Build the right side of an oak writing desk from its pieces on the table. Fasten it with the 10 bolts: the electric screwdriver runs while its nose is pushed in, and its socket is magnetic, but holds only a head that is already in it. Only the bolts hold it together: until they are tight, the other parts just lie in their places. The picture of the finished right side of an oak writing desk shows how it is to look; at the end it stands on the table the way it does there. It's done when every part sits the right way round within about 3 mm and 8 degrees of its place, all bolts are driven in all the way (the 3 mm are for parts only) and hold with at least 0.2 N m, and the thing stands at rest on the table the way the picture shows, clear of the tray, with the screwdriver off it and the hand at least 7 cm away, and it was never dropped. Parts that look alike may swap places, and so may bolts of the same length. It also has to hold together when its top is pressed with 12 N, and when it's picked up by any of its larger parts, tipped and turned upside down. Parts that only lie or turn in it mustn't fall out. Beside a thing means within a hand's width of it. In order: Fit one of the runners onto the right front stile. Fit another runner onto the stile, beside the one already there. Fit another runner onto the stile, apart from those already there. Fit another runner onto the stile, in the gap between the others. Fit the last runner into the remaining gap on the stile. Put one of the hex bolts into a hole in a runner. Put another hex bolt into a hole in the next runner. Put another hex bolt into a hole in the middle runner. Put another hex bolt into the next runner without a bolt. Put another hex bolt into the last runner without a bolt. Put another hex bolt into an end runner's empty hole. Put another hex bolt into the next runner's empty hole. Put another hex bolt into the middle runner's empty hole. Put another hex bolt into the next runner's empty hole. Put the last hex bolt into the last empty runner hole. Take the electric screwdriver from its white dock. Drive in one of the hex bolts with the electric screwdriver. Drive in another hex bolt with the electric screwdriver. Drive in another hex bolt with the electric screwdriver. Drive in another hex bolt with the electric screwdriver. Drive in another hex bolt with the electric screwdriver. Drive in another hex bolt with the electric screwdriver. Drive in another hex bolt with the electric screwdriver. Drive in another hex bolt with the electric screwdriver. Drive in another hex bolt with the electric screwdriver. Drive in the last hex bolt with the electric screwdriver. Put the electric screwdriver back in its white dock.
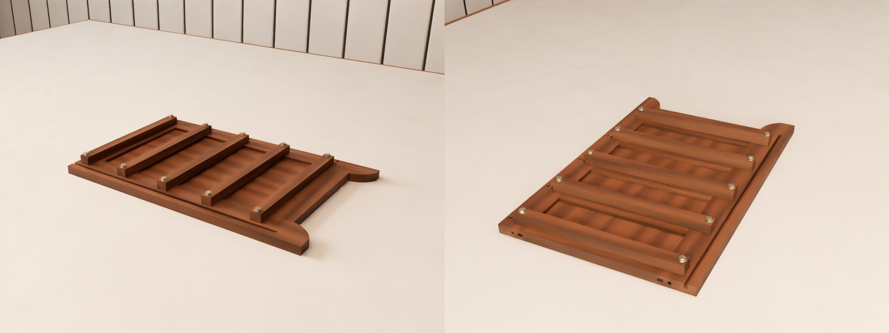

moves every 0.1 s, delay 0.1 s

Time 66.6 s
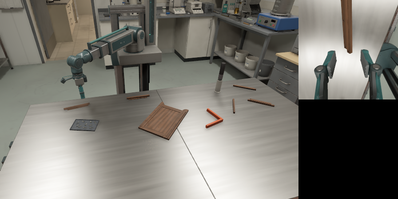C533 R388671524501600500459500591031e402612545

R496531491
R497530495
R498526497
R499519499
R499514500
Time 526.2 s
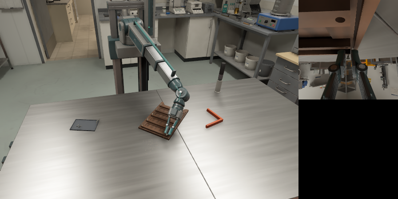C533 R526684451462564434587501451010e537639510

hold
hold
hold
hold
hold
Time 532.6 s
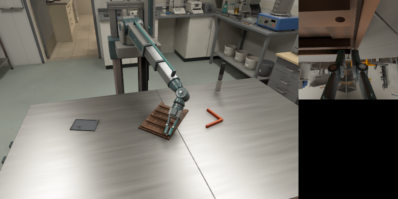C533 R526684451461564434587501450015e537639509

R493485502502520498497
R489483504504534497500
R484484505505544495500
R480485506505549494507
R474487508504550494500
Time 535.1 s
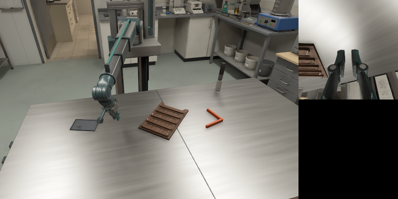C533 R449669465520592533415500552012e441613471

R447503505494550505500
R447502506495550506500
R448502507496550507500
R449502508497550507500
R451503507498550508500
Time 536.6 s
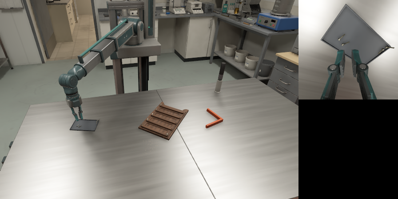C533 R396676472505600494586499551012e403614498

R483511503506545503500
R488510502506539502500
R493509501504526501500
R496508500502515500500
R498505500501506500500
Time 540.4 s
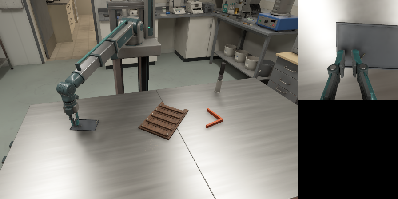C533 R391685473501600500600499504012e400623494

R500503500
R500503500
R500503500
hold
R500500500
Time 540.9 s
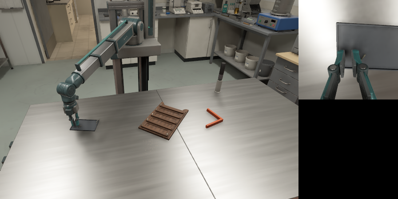C533 R391686473501600500600499504012e400623494

hold
hold
hold
hold
hold
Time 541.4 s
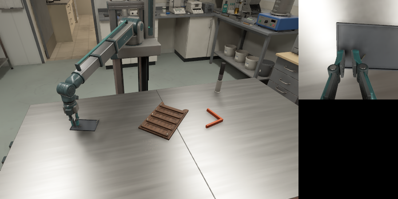C533 R391686473501600500600499504012e400623494

hold
hold
R500501500
R500502501
R500502502
R500502504
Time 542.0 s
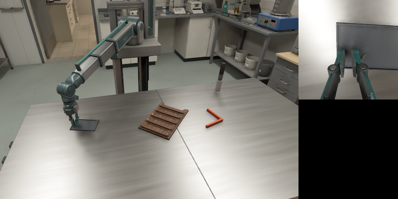C533 R391686473501600500600499504012e400623495

R499502506
R498502507
R498502507
R498501506
hold
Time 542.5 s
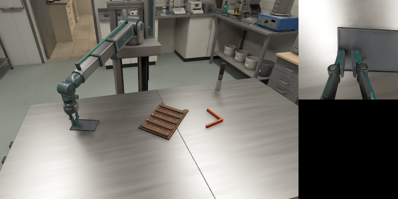C533 R390686475501600500600499504012e400623497

hold
hold
hold
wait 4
R500496501
R500490501502501500500
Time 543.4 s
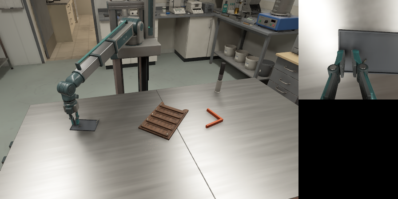C533 R390686476501600500600499504012e399623497

R501479500509503500500
R503470497519507500500
R504470495529511499500
R505478494536514498500
R505492495537514497500
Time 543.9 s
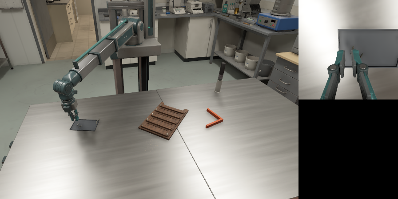C533 R391676475503597525600499494012e399617483

R505503496533512497500
R504510498524509498500
R503513499514505498500
R502510500507503499500
hold
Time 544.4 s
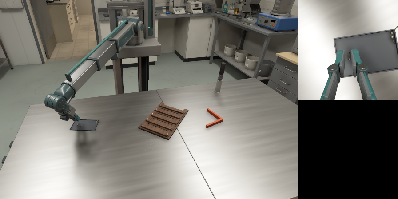C533 R393679474510584553598499482012e396626466

R500502500
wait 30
R500501500
R500503500
R501506500
R501510500500501500500
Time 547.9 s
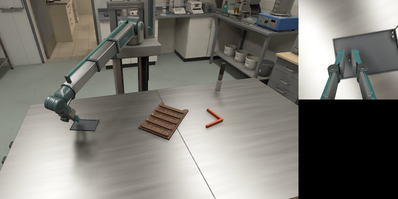C533 R393680474511584553598499481012e395628466

R501513499500502500500
R500515499
R500514499
R500512500
R500508500
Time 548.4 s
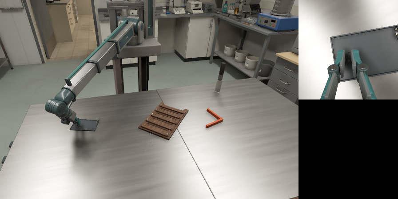C533 R393685474511584553598499480012e395632466

R500505499
hold
hold
hold
hold
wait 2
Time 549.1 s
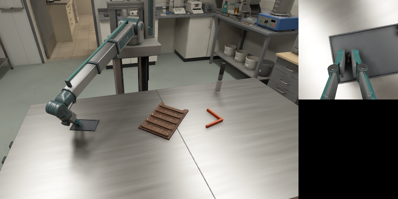C533 R393686474511584553598500480012e395633465

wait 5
R500501499
hold
hold
R500502499500500500494
R500502499500500500494
R500502499500500500494
R500502499500500500493
hold
hold
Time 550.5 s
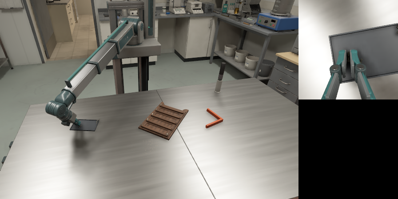C533 R393686474511584553598500480007e395633465

hold
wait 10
R500501500499500500500
R501497500499498500500
R502491500497495500500
R505485500493484500500
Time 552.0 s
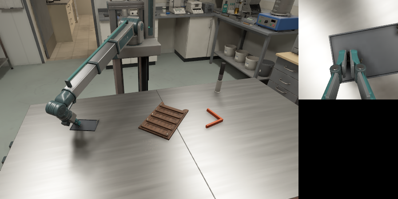C533 R393686474511584553598499480006e396632465

R509481499487472501500
R516481499483462500500
R522482498482456499500
R527484497482454496500
R533485496484453495500
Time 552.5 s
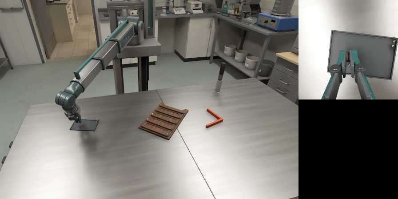C533 R398679473493593537598499522006e412621476

R538486495485452493500
R543485495487452492500
R547486495489452491500
R550487496491451490500
R553490496493451490500
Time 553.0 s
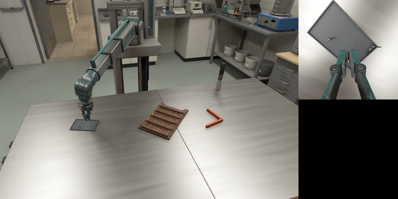C533 R413674471487598511564500577006e429613489

R556492496495451490500
R559494496497451490500
R562495496498451491500
R564496495499450491500
R565496494500450492500
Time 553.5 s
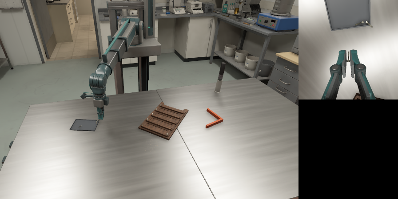C533 R436671469497600499502501600006e444610494

R567496494502450492500
R568496495503450492500
R568496495504450493500
R568496495504450493500
R567496496505450494500
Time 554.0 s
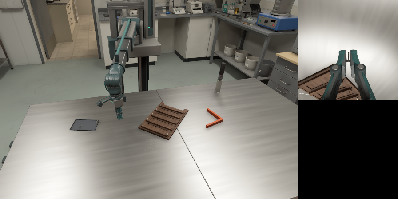C533 R462669467506600504438501578006e462609489

R567497497506451494500
R567499497508451495500
R567502496509451496500
R565503495510451497500
R562504495511451498500
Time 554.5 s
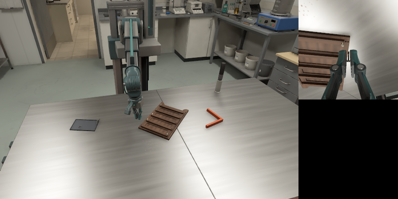C533 R489669465506598518403502522006e486609479

R560503496512451499500
R558504497513451501500
R556505497514452503500
R553506497515453506500
R549507496515453508500
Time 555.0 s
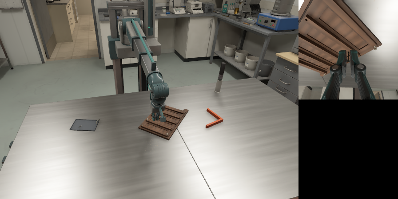C533 R513670463488594533410504457006e516614469

R545507496515453511500
R540509496514454513500
R535510496513454516500
R530510496511455518500
R525510495509456520500
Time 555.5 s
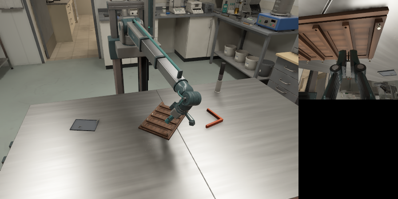C533 R529674462452582531452505412006e549623468

R518510496506459520500
R512512496504464519500
R508511497502475513500
R504511499501486508500
R502508499
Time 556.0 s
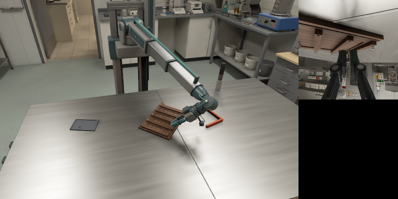C533 R535679461424565506498506400006e566635479

hold
hold
hold
R500500500
hold
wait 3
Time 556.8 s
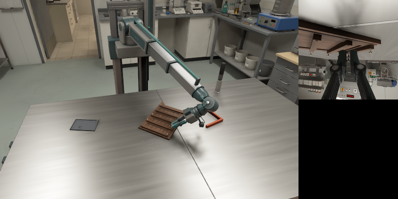C533 R536680460423564504500506400006e566637479

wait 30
R500501500
R500503501
R499506501
R499506501
R499506500
R500504500
R500504500
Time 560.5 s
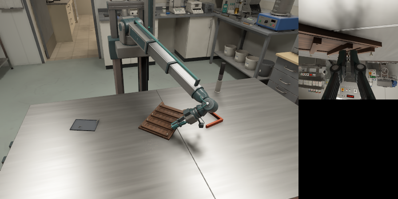C533 R535682461423564504500506400006e566638479

R500504500
R500504501
hold
R500502501
R500502500
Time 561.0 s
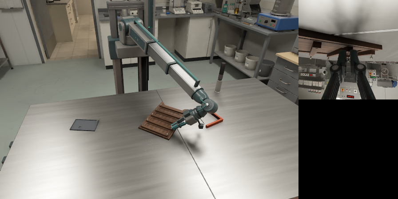C533 R536683461423564504500506400006e566640480

R499503500
hold
hold
hold
hold
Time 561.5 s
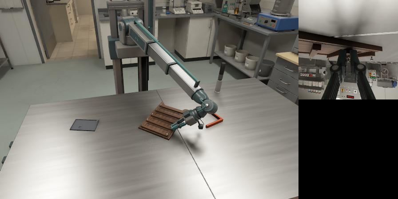C533 R535684461423564504500506400006e566640479

hold
hold
hold
hold
hold
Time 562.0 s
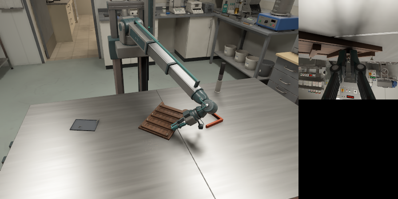C533 R535684461423564504500506400006e566640480

R500500500500500500514
R500500500500500500504
hold
hold
hold
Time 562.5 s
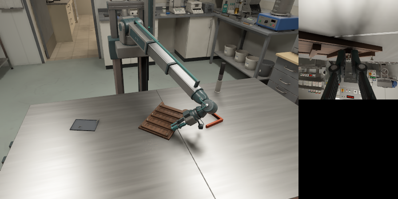C533 R535684461423564504500506400015e566640480

hold
hold
hold
hold
hold
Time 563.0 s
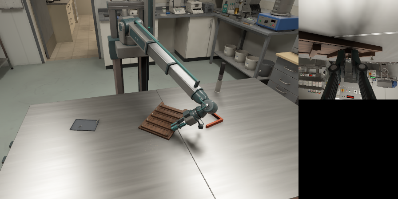C533 R535684461423564504500506400010e566640479

hold
hold
hold
hold
hold
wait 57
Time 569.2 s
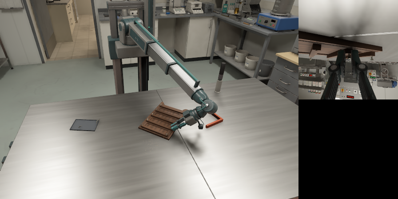C533 R535684461423564504500506400010e566640479

hold
hold
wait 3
R499498500
R499493500
R495486500500498496500
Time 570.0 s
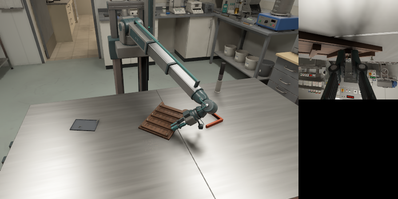C533 R535684461423564504500506400010e566640480

R485478500500493490500
R472474501500488483500
R457475503501485478500
R445478504502484477500
R437482505503485478500
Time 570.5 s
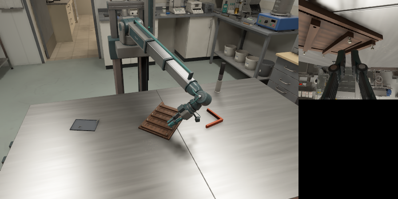C533 R526676461436577496513506401011e547624486

R433486505503486480500
R433489504503487481500
R432492504504488482500
R431493503504488483500
R429494503505489484500
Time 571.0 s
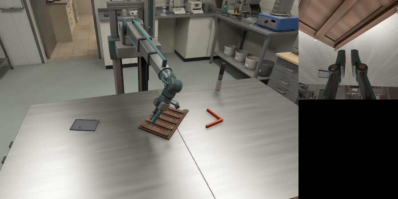C533 R501670463461591490533504406010e511613492

R430496504505489485500
R431498503505490486500
R432499503506490486500
R432499501506490486500
R431499502507490486500
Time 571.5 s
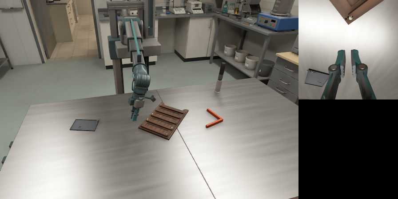C533 R473669464482598493547503412010e477609492

R431499502507490486500
R431501503508490487500
R430502503508489487500
R429503503509489487500
R428503503510489487500
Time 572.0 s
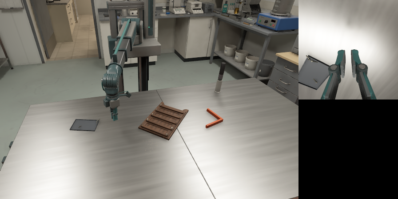C533 R446669465501600502559501419011e444609488

R427503504511489487500
R428504504511488486500
R430506504512488486500
R433509504514487485500
R435513503517485485500
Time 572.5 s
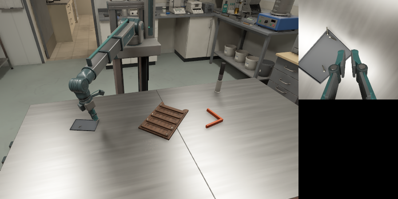C533 R418671467518597518571500430010e411613478

R441516503518485485500
R455518503517486487500
R471517503514489490500
R485515502509493494500
R494512501
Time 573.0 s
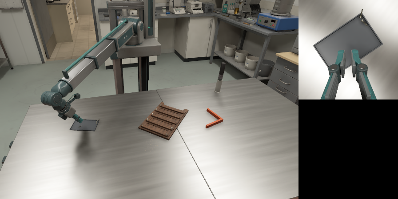C533 R399676468530586542583499444010e390624465

hold
R500504500
hold
hold
hold
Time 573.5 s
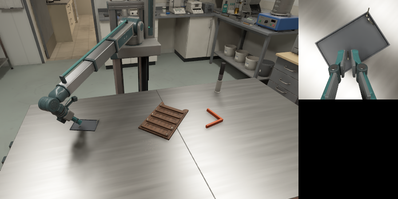C533 R398679468530584545584499446010e389627465

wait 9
R500501500
R500504501
R499508501
R499512501
R499514501500499500500
R499515501
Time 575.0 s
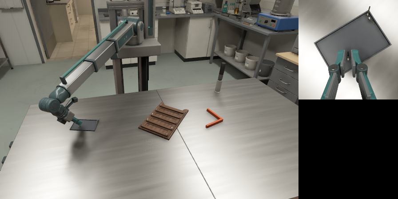C533 R398681469530584545584499446011e389629465

R499514501
R499511501
R500508501
hold
R500502500
